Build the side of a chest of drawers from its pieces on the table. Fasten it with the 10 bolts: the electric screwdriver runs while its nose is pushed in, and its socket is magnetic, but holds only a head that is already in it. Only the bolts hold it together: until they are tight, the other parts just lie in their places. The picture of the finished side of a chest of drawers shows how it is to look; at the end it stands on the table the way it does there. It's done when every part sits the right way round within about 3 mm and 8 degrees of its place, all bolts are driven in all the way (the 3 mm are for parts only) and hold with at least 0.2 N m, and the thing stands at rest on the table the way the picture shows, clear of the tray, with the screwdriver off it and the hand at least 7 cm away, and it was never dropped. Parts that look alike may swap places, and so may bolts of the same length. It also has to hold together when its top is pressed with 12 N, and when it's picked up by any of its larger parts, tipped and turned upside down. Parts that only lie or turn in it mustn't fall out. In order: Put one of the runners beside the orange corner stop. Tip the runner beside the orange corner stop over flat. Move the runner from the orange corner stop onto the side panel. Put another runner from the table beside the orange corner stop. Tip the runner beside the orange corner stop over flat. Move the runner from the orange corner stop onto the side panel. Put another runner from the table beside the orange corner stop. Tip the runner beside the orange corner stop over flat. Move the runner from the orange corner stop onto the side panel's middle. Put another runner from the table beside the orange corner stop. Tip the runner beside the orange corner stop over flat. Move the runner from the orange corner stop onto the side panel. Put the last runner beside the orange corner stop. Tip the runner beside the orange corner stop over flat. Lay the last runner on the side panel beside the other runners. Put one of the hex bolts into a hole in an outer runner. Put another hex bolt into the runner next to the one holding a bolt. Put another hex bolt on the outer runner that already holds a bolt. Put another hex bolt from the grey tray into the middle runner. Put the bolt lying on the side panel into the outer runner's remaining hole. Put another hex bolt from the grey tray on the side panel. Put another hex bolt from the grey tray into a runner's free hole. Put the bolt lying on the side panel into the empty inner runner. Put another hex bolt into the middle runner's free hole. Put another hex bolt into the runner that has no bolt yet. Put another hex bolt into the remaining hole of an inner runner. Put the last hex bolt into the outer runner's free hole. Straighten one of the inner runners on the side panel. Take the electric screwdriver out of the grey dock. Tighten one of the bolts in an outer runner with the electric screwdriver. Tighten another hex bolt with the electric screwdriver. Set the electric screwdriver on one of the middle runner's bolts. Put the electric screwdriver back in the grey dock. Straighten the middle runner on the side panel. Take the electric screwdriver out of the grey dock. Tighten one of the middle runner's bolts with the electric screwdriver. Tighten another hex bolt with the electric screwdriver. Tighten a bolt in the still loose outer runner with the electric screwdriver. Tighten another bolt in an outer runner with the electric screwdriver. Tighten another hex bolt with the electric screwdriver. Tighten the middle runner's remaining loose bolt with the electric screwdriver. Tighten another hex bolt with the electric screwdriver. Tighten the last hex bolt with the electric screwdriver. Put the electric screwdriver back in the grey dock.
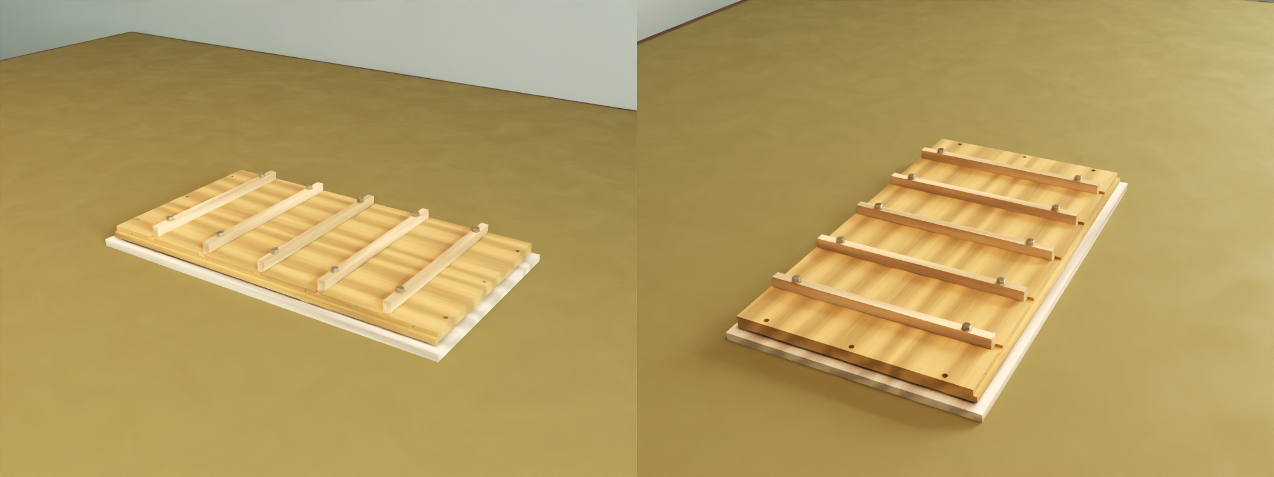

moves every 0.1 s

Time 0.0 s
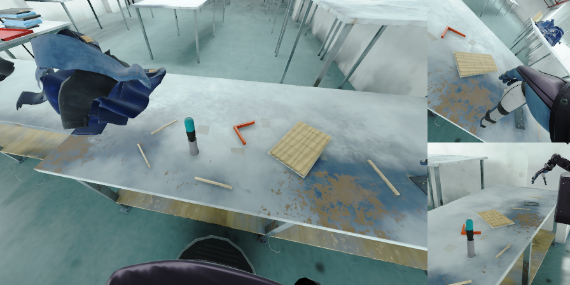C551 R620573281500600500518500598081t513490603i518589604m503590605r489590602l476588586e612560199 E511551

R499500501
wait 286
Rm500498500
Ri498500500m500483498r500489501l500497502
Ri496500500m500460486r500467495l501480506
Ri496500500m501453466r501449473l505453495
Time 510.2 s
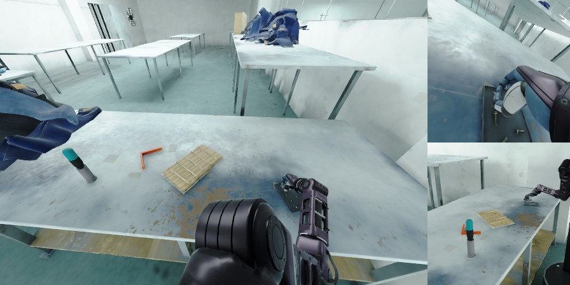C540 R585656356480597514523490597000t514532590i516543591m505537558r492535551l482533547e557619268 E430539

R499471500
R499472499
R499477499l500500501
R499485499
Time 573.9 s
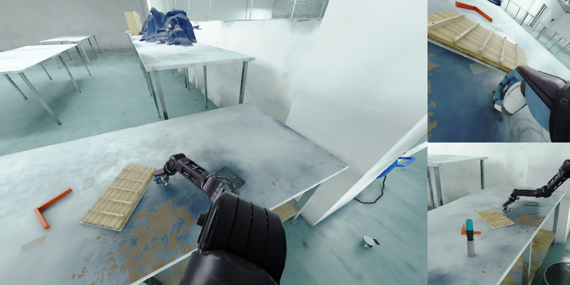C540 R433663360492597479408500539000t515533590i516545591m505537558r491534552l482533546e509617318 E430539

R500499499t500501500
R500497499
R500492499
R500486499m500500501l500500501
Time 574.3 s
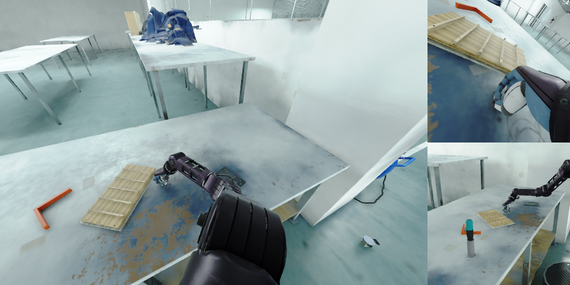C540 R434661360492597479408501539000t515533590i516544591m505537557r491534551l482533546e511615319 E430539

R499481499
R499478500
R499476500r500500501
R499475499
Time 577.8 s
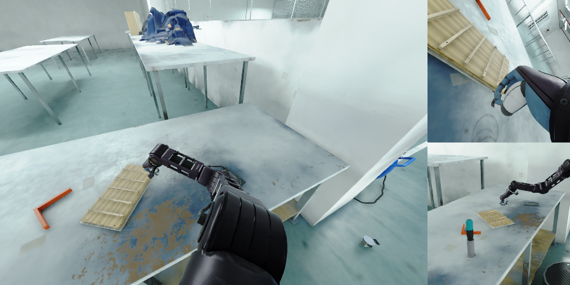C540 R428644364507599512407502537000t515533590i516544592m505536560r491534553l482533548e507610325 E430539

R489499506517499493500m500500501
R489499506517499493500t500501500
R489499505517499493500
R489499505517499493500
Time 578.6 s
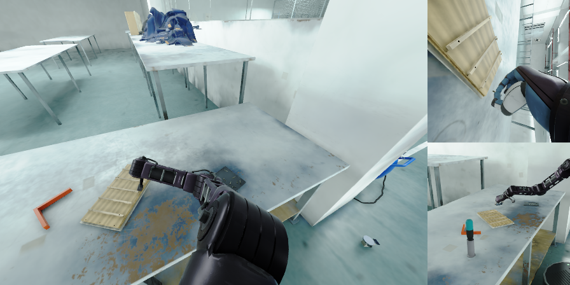C540 R419644371525579557407504536000t515534591i516545591m505536561r491534553l482533548e495611322 E430539

R489499506517499493500
R490500505517499493500
R491501505517499493500
R491502504515499494500
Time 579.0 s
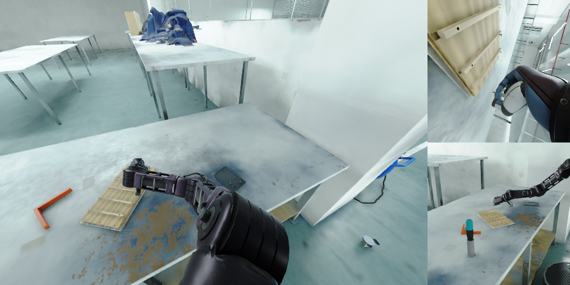C540 R415643374532559574407505536000t514534590i516545592m505536561r491534553l482533548e488612319 E430539

R493503504512499495500
R495505503509499496500
R497506502506499497500
R498504501
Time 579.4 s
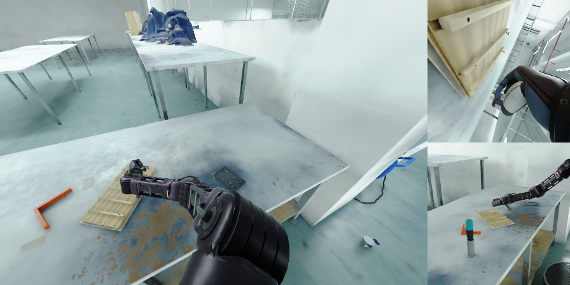C540 R412645377534544583407506535000t514534590i516545592m505536561r491534553l482533548e484612316 E430539

hold
R501499499501500500500
hold
hold
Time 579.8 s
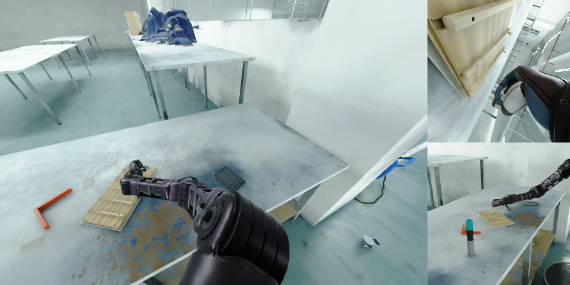C540 R412645377534542584407506535000t514534590i516545592m505536561r491534553l482533548e483612316 E430539

R500499499
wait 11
Rt501500500
hold
hold
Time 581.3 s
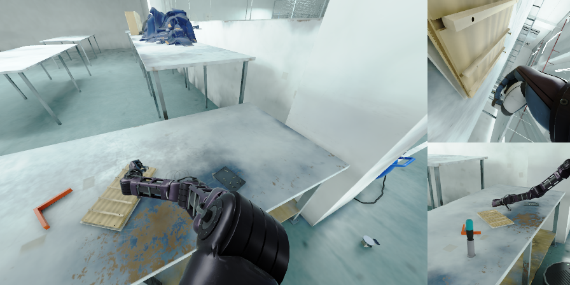C540 R412645377534542584407506535000t515534590i516545592m505536561r491534553l482533548e483612316 E430539

hold
hold
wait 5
R500500499
R500503499500500501500
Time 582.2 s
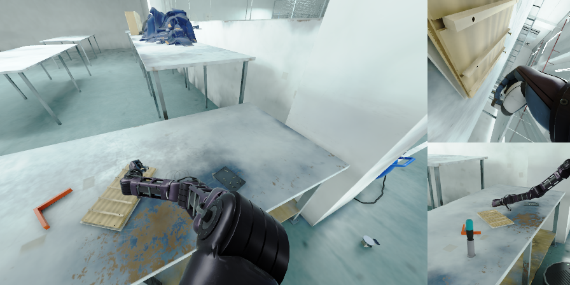C540 R412646377534542584407506535000t515534590i516545592m505536561r491534553l482533548e483612316 E430539

R500507499499500502500
R501510499499500503500
R501512498500500503500
R500511498500500503500
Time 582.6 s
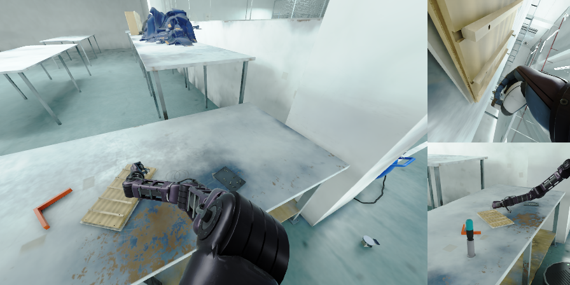C540 R412650377533544583407502535000t515534590i516544592m505536561r491534553l482533548e483613315 E430539

R500508498
R500505499
R500504499
hold
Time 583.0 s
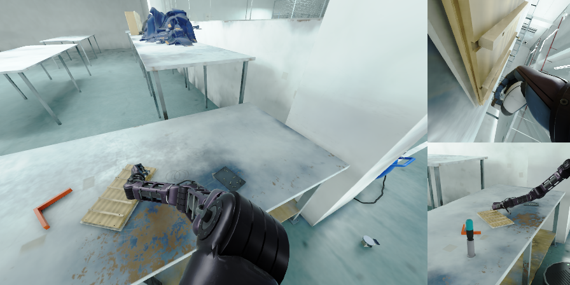C540 R412653377532545583407502535000t515534590i516544592m505536561r491534553l482533548e482614314 E430539

hold
hold
Rt499501500
hold
hold
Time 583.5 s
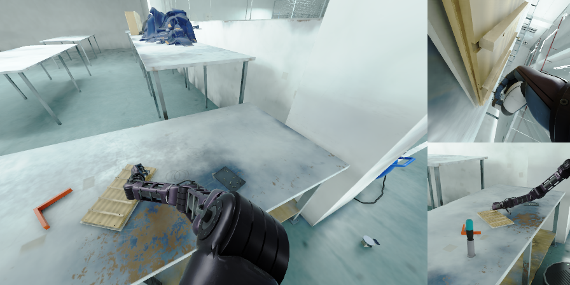C540 R412653377532545583406502535000t514534591i516545592m505536561r491534553l482533548e482614314 E430539

Rt500501499
hold
hold
hold
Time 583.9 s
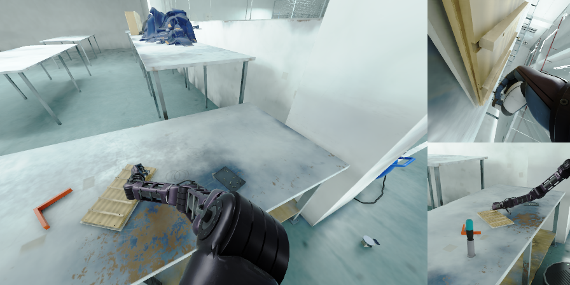C540 R412653377532545583406502535000t514534590i516545592m505536561r491534553l482533548e482614314 E430539

hold
hold
hold
hold
R501499499
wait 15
R500498498
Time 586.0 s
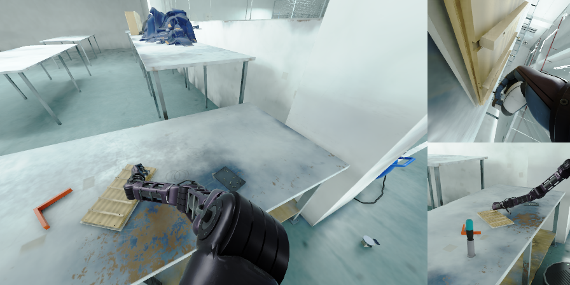C540 R412653377532545583406502535000t514534590i516545592m505536561r491534553l482533548e482614314 E430539

hold
hold
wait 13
R500501499
R500502498
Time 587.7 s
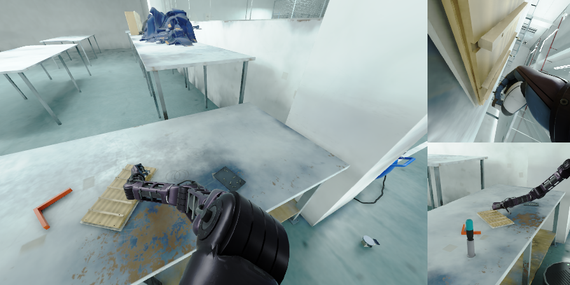C540 R412653377532545583407502535000t514534590i516545592m505536561r491534553l482533548e482614314 E430539

R500502497
hold
Rr500500501
hold
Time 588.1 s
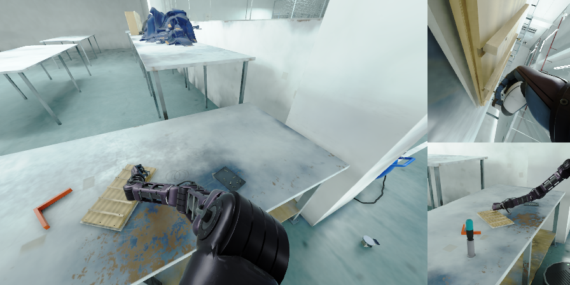C540 R412653376532545583406502535000t514534590i516544592m505537561r491534553l482533548e482614313 E430539

hold
hold
hold
hold
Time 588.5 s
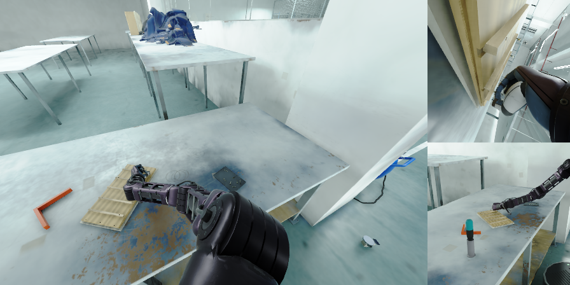C540 R412653376532545583406502535000t514534590i516544592m505537561r492534554l482533548e482614313 E430539

hold
hold
hold
hold
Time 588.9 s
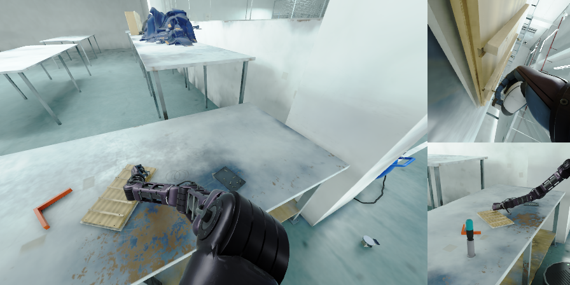C540 R412653376532545583407502535000t515534590i516544592m505536561r492534554l482533548e482614313 E430539

hold
hold
hold
hold
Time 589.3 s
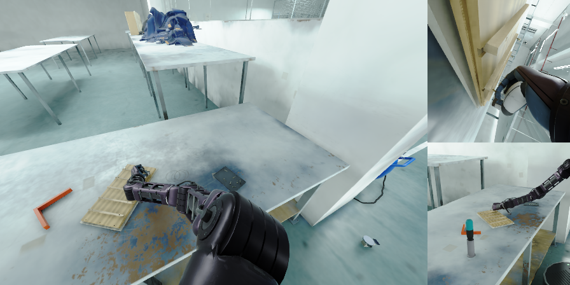C540 R412653376532545583406502535000t515534590i516544592m505536561r492534554l482533548e482614313 E430539

hold
hold
hold
hold
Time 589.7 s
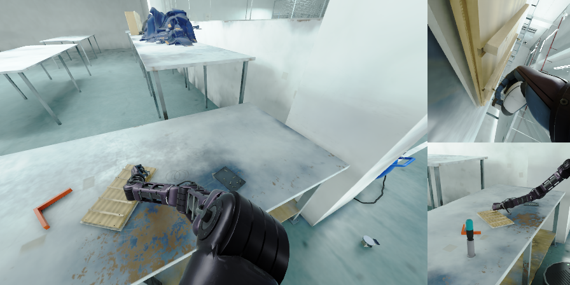C540 R412653376532545583406502535000t515534590i516544592m505537561r492534554l482533548e482614313 E430539

hold
hold
R500498500r500500499
R500496499i500499499
